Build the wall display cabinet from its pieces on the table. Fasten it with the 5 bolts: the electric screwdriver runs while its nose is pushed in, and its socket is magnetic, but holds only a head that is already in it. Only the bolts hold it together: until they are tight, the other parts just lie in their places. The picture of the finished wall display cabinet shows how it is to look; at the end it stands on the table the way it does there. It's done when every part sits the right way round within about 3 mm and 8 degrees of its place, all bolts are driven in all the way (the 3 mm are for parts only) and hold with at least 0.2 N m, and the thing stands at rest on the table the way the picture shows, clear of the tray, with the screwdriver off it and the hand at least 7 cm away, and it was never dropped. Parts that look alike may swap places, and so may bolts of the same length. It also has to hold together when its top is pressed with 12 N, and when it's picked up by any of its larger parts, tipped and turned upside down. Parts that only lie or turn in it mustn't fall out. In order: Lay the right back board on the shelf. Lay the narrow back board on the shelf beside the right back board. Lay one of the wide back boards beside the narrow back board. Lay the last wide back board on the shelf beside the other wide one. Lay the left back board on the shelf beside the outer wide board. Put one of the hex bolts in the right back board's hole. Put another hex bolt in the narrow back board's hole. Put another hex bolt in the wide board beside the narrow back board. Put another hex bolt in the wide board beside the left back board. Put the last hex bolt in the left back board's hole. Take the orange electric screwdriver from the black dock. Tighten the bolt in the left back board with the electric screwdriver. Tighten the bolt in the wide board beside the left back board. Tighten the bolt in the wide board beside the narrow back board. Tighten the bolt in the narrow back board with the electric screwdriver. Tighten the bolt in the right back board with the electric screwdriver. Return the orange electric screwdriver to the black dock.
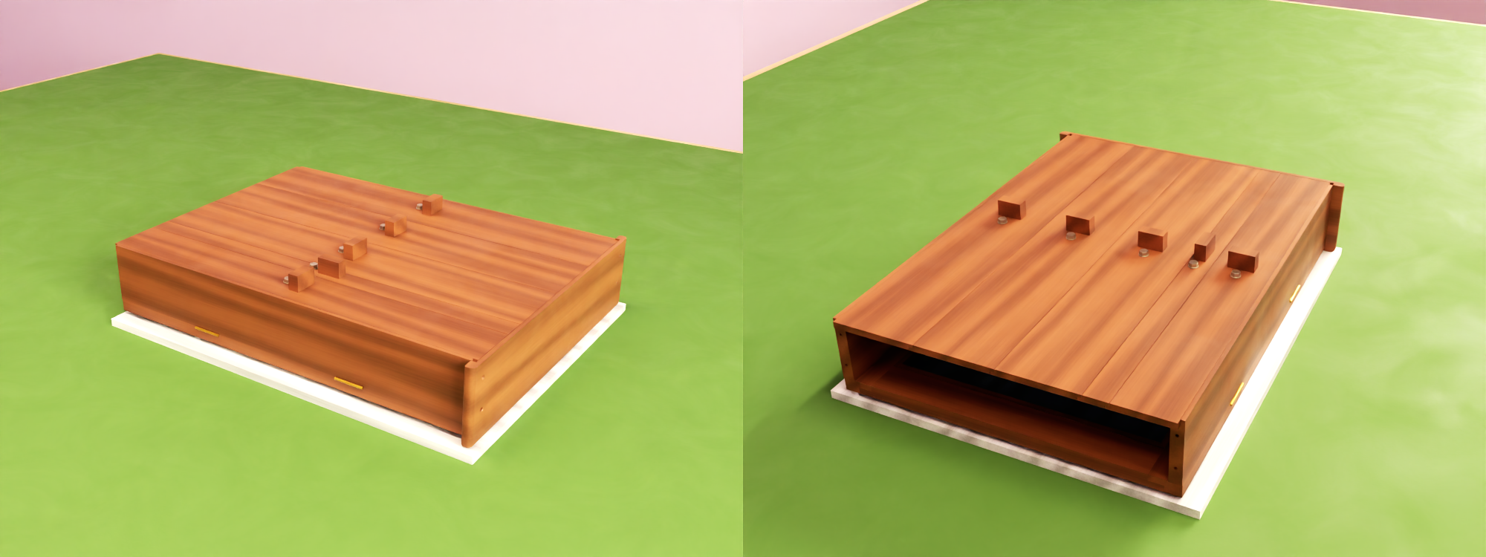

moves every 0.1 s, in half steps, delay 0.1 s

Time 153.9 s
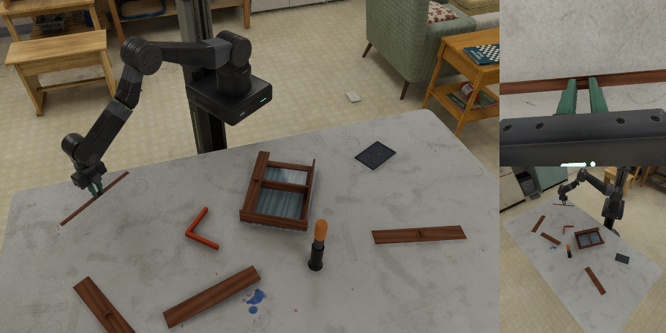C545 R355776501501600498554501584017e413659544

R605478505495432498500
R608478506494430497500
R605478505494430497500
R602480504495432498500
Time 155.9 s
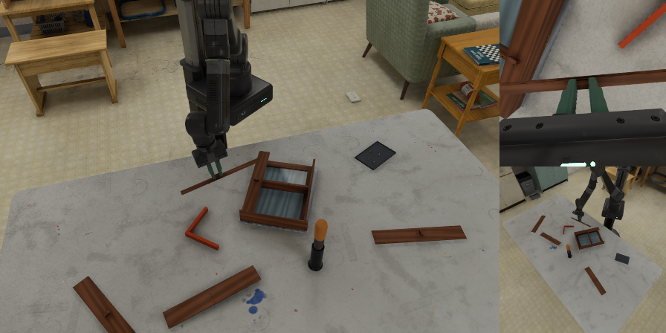C545 R468762506517598494411512455017e475620547

R603500510488434499500
R601500509488436499500
R598504509489438501500
R589508509489442501500
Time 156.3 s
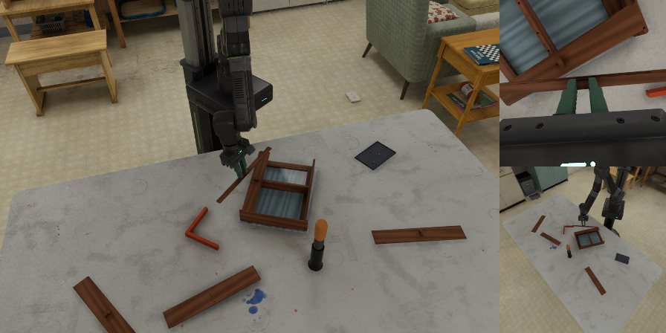C545 R491762507519598495444507417017e489619548

R571514505491456500500
R549518503495470498500
R524516503497484499500
R506510503
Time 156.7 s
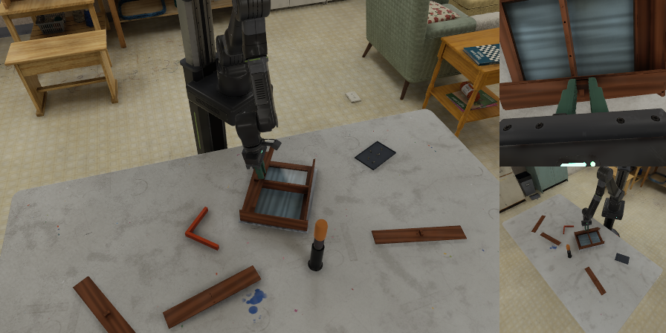C545 R506765508520598496476501403017e500622548

R499504503
R499502503500500500500
hold
hold
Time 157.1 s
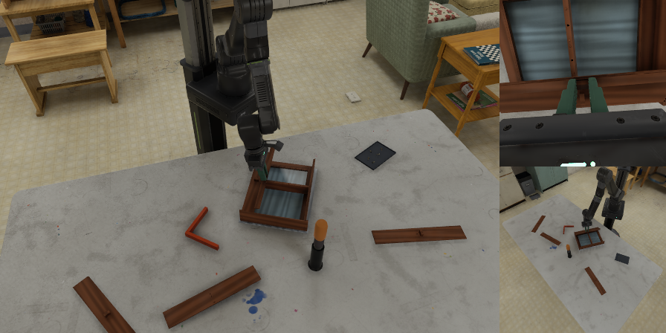C545 R507767508520598496478500402017e501623546

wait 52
R499502503
R497516504
R496524502498500501500
R498522501
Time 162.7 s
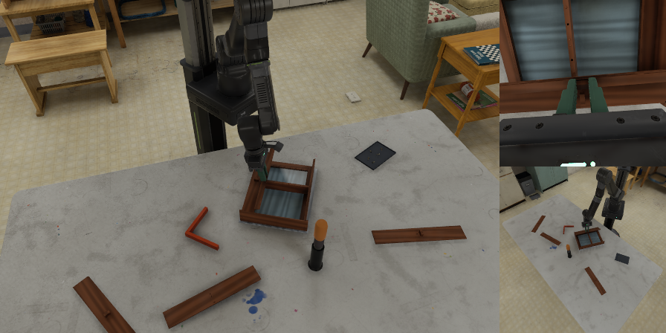C545 R507768508520598496479501402017e501624545

R499516503
R497510504
R496506502
R496502502
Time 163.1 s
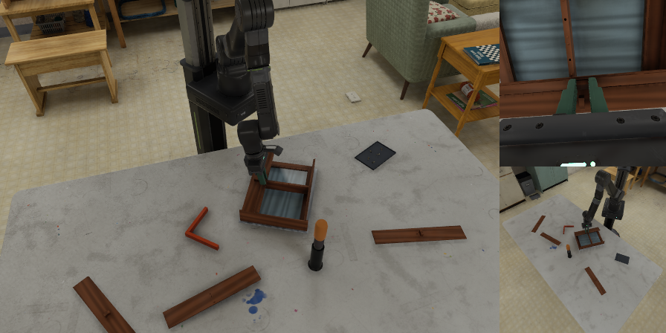C545 R507772508520598496478500402017e501627543

R496500502500500504500
R499500503502500512500
R501500502503500519500
R501500502503500519500
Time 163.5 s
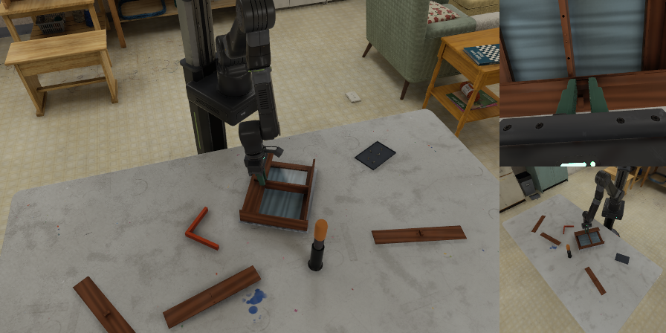C545 R506773508515599496478500402017e503628543

R501502502503500519500
R502502504504500516500
R501502502501500511500
R501502502500500504500
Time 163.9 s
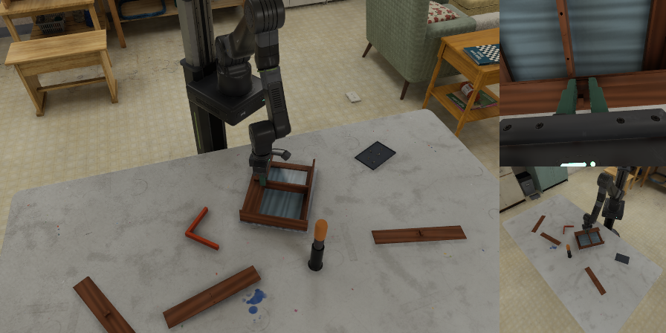C545 R506773508503600499478500402017e509629544

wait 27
R499500503
R499500503500500500515
hold
hold
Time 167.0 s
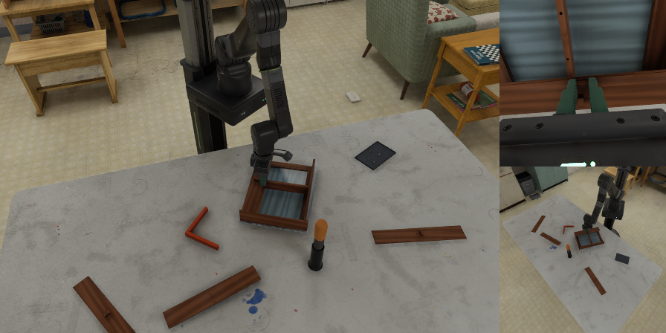C545 R506773508499600500479500402017e510629544

hold
hold
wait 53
R501496502
R501488502
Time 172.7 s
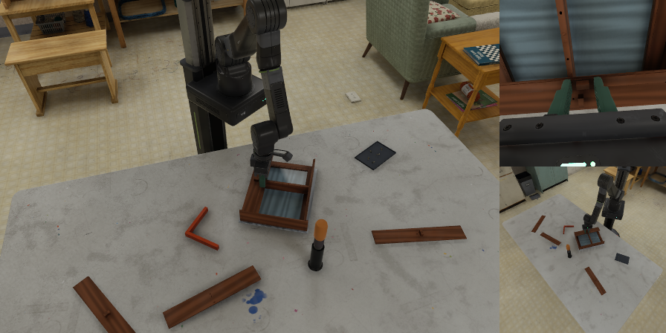C545 R506774508499600500479500402032e510630544

R498478501
R487462493500510500500
R473454480500522500500
R453462464500538500500
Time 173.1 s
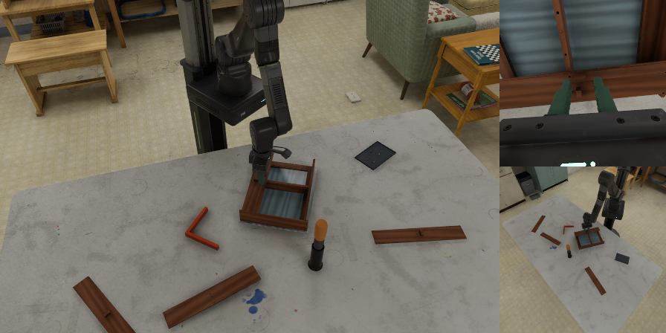C545 R505768506499600500473500404032e508626546

R436476448500554500500
R424486439500562500500
R418494437500566500500
R416500436500568500500
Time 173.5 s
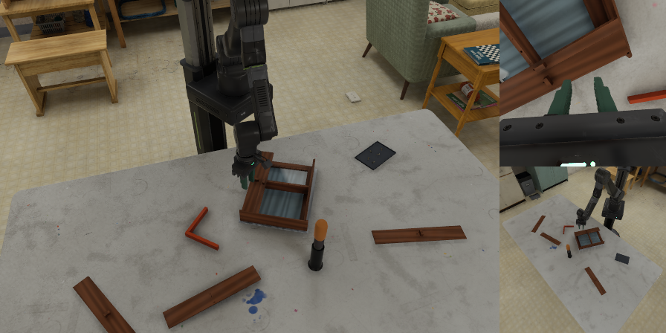C545 R490763494500600501437500422032e498625544

R417502434498568501500
R418506433498568501500
R418510433498570501500
R417514434500570500500
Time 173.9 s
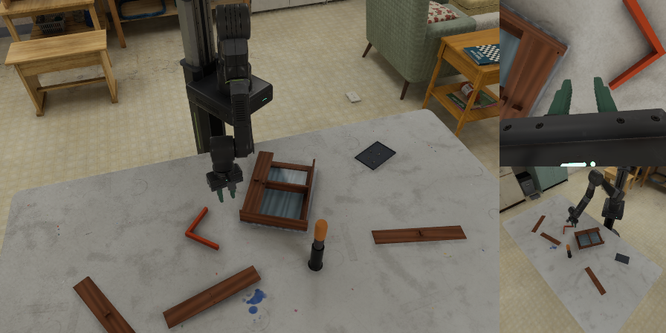C545 R472764479500600501406500465032e486632536

R417516435500568500500
R418518437498566501500
R420522441498564501500
R422524440498564501500
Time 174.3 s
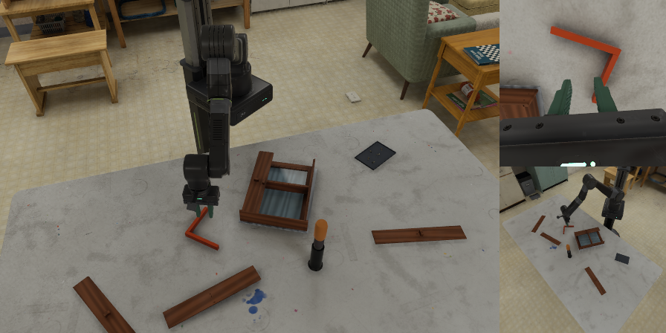C545 R454769465500600501401500516032e475643528

R421526438498564501500
R426526442498560501500
R436526448499552498500
R456518465499538498500
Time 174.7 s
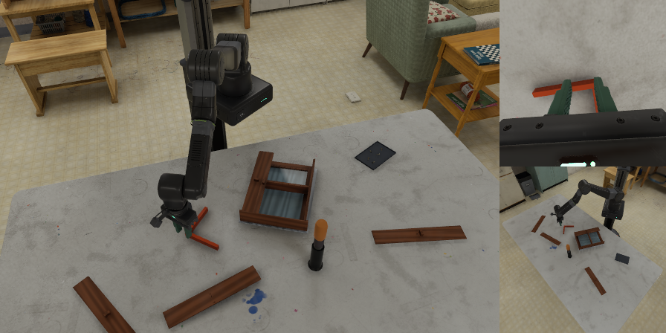C545 R437775451500600501419500559032e465658521

R474512482498522501500
R490504494
R498500501498502501500
hold
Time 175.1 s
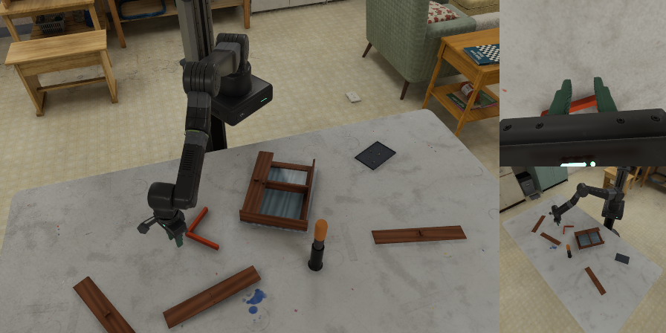C545 R432778447501600501428500570032e461667518

hold
R499498503
hold
B500496500
B501488500
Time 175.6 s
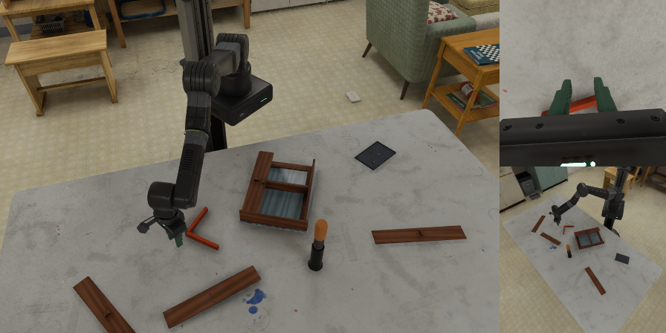C545 R432777447500600500428500570032e461667519

B502477500
B502466500
B503456500
B504449500
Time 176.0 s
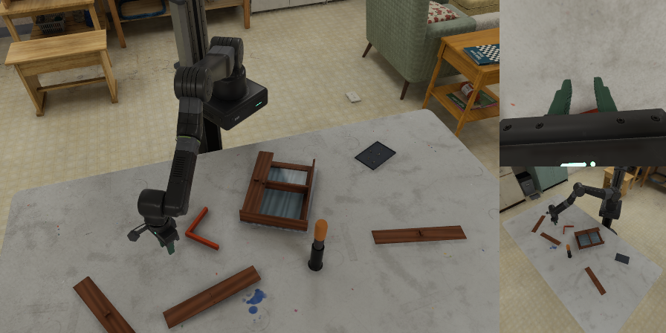C545 R427777440500600500428500570032e455667511

B504444500
B504440500
B504438500
B504438500
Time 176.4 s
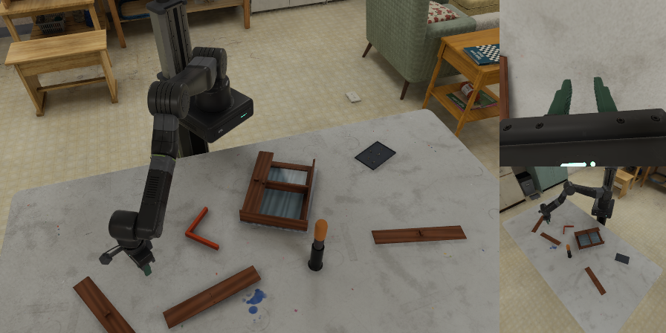C545 R409777419501600500428500570032e440667493

B504441501
B504446501
B504452500
B503460499
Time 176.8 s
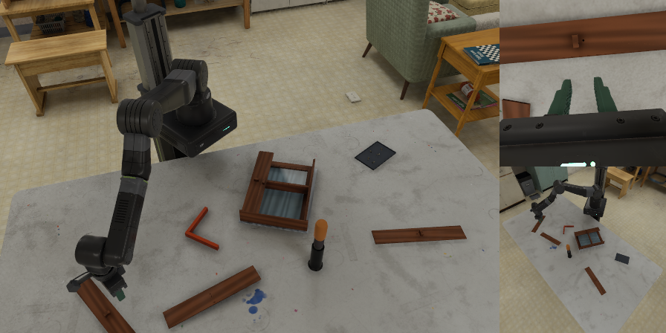C545 R393777399501600500428500570032e424666473

B502469500
B501479500
hold
hold
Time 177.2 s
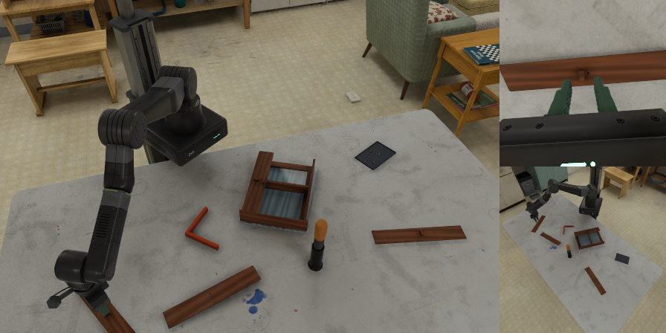C545 R385777390501600500428500570032e414666462

hold
hold
hold
hold
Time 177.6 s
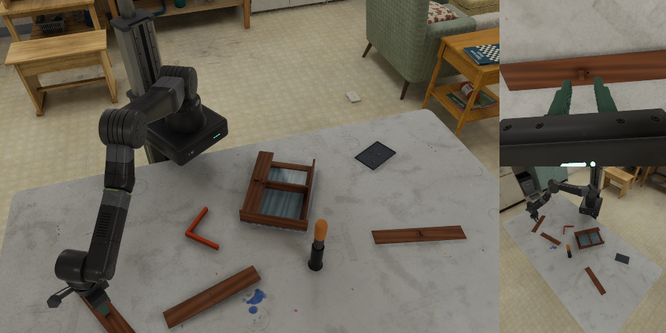C545 R385777390501600500428500570032e414666462

hold
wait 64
R501502502
R502514504
R504528503
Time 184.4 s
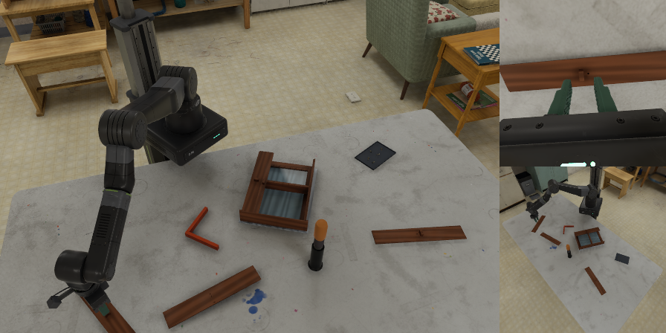C545 R385778390501600500428500570032e414667462

R505540502
R505544502
R501532502
R499516503
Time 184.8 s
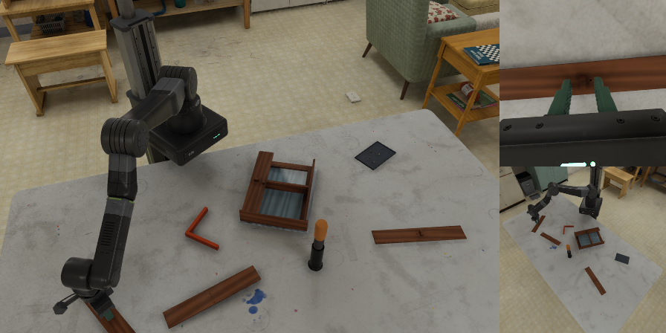C545 R386787390501600500428500570032e414672460

R499504503
hold
R501498502500500500468
hold
hold
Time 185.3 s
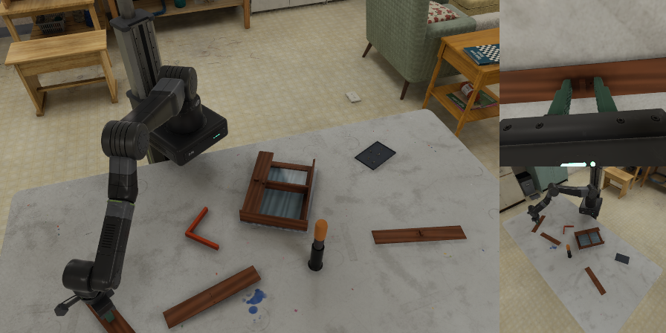C545 R386788390501600500428500570032e414674459

hold
hold
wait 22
R499492503
R499484503
